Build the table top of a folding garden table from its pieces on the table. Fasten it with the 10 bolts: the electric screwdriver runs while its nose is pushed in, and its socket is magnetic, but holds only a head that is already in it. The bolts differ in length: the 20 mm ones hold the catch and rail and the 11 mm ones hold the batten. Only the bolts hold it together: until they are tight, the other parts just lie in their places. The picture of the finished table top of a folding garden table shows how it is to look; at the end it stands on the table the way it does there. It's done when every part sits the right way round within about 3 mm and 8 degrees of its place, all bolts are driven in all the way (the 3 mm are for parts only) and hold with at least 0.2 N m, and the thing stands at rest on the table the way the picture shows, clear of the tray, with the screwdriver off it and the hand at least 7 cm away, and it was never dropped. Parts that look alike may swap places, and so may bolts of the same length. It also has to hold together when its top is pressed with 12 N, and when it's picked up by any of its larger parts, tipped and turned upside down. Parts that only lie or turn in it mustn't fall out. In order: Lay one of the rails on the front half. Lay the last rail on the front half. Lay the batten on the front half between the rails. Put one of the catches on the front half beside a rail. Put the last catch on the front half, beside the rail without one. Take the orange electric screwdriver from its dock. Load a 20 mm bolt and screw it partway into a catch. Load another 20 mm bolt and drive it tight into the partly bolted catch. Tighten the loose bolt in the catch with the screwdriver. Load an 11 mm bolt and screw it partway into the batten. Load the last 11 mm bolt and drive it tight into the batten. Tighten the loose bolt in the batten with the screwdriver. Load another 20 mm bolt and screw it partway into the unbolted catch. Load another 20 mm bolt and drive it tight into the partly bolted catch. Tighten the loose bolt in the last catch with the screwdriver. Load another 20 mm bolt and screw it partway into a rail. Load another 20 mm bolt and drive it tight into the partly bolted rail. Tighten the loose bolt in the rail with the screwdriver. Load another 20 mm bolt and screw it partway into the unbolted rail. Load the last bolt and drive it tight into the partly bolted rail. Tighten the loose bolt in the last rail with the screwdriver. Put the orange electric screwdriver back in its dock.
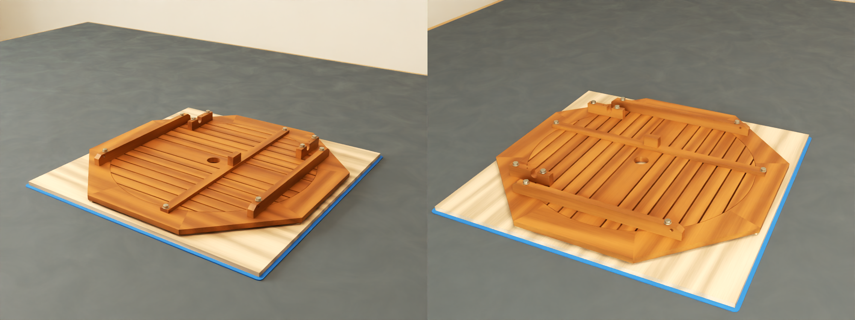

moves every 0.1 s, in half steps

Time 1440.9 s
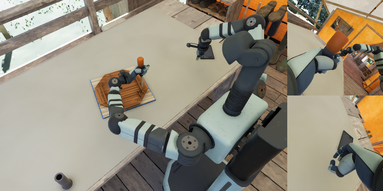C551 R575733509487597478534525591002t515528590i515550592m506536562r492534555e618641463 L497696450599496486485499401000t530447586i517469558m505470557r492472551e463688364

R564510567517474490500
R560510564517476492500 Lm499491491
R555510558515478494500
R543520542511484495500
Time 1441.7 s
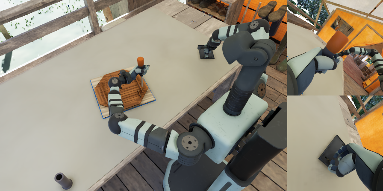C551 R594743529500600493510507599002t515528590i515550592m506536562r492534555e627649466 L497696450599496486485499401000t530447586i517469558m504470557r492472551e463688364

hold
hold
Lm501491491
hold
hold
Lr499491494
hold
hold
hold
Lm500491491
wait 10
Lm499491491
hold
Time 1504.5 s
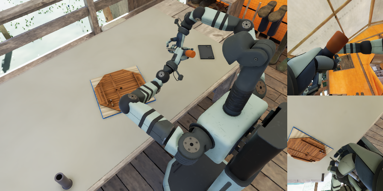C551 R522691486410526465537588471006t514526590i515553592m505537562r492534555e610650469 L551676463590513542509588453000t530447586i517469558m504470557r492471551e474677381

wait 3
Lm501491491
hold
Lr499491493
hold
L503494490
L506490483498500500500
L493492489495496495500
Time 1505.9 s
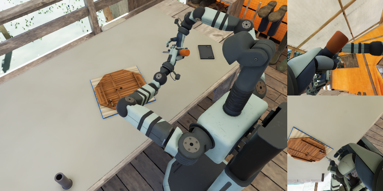C551 R522691486410526465537588471006t514526590i515553592m505537562r492534555e610650469 L543677465588508547522581446000t530447586i517469558m505470557r492472551e471679378

L433512536479486477500
R506496499 L429512537479484477500
R514494502 L427514537479484477500r499491494e491524489
R518500500504498501500 L427514535477484477500
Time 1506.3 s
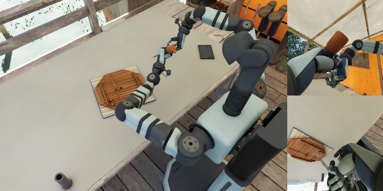C551 R523690486410526465537588471006t514526590i515553592m505537562r492534555e611650468 L527680474583500555542566437000t530447586i517469558m505470557r492472551e470683375

R517510494508494499500 L425514533477484477500
R499526480516492500500 L425512533479484477500
R476544465522488499500 L423516532479484477500
R463554457525486497500 L423514534479484477500
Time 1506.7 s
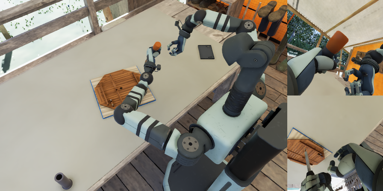C551 R523696483413531462539591483006t514526590i515553592m505537562r492534555e613651469 L511684482576495565559546434000t530447586i517469558m505470557r492471551e468685373

R458560454527484497500 L425512535477484477500m499491492
R456564454528484500500 L427512535477484477500
R456564454530484500500 L429512535478484479500
R456564454531486498500 L429512535478486479500
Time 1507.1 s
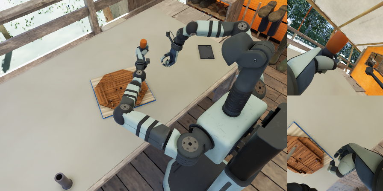C551 R513710474418540459541591507006t514526590i515553592m505537562r492534555e606652469 L494687491567494574573523435000t530447586i517469558m504469557r492471552e468685374

R458566454529486498500 L429512533478486479500
R459562456526486499500 L438514528480486481500m501491491
R461556459526486499500 L453518522484488486500r500491493
R468544464522488499500 L472524515489492491500
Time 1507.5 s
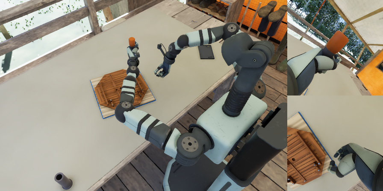C551 R504724465423549460540587530006t514526590i515553592m505537562r492534555e594654468 L480691498560495580580503441000t530447586i517469558m505469557r492471552e470684376

R477534473516492500500 L487530504
R484524480512494500500 L498528500498498500500
R492514487508496499500 L502522498
R497506494 L502510496
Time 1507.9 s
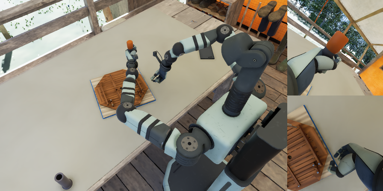C551 R500730460425553460539583540006t514526590i515553592m505537562r492534555e588654466 L478697499558496581581500442000t530447586i517469558m505469557r492471551e471688377

hold
R502498498 Li502493490
hold
hold
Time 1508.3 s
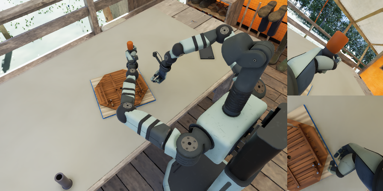C551 R500731460425554461539583540006t514526590i515553592m505537562r492534555e587654466 L478698499558496581582500442000t530447586i517469558m505470557r492471551e471688377

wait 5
Li501492489
hold
Lm499491491
Li501492490
hold
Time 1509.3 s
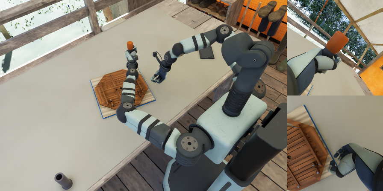C551 R500731460425554461539583540006t514526590i515553592m505537562r492534555e587654466 L478698499558496581582500442000t530447586i517469558m504470557r492471551e471688377

Lm500491491
Lr499491494
hold
hold
hold
Li501492490
hold
Lm501491491
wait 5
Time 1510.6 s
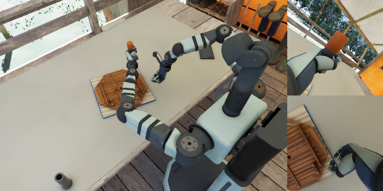C551 R500731460425554461539583540006t514526590i515553592m505537562r492534555e587654466 L478698499558496581582500442000t530447586i517469558m505470557r492471551e471688377

Lm500491491
hold
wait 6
L502500498r499491493
L502504498
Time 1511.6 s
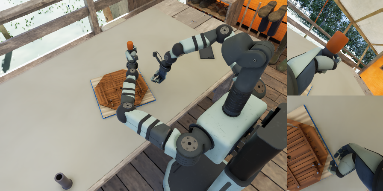C551 R500731460425554461539583540006t514526590i515553592m505537562r492534555e587654466 L478698499558496581582500442000t530447586i517469558m505470557r492471551e471688377

L502506498
L502504498
L502502498
L500502498m499491491
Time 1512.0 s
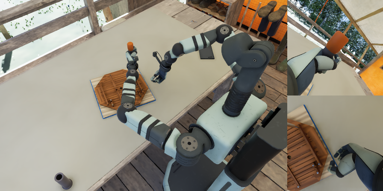C551 R500731460425554461539583540006t514526590i515553592m505537562r492534555e587654466 L478700499558496581582500442000t530447586i517469558m505470557r492472551e471689378

hold
L502498496
hold
hold
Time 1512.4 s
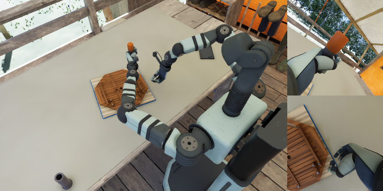C551 R500731460425554461539583540006t514526590i515553592m505537562r492534555e587654466 L478701499558496581582500442000t530447586i517469558m504470557r492472551e471689378

L500498498
Lm501491491r500491494
hold
L502498498
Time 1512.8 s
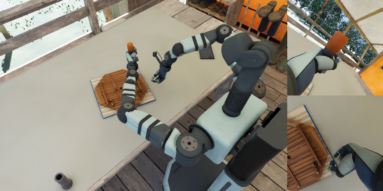C551 R500731460425554461539583540006t514526590i515553592m505537562r492534555e587654466 L478701499558496581582500442000t530447586i517469558m505470557r492471551e471689378

hold
L502500498
hold
hold
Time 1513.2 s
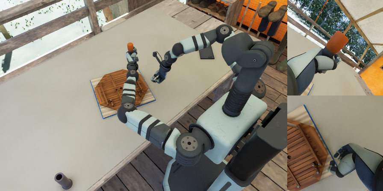C551 R500731460425554461539583540006t514526590i515553592m505537562r492534555e587654466 L478701500558496581582500442000t530447586i517469558m505470557r492471551e471690378

hold
hold
hold
hold
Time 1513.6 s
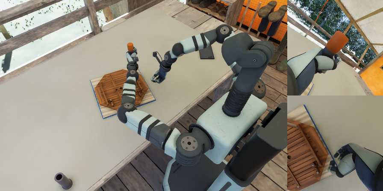C551 R500731460425554461539583540006t514526590i515553592m505537562r492534555e587654466 L478701500558496581582500442000t530447586i517469558m505470557r492471551e471690378

hold
Lm500491492
hold
hold
